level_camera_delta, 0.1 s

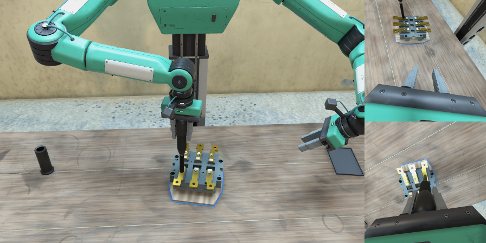R -2 632 783, 0 100 1, -98 0 21, 35. L 371 654 772, -62 72 32, 45 -1 89, 36. Camera 864, 0 60 80, 100 0 0

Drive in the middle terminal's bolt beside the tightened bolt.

R501502500500500500465 L500500500500500500500
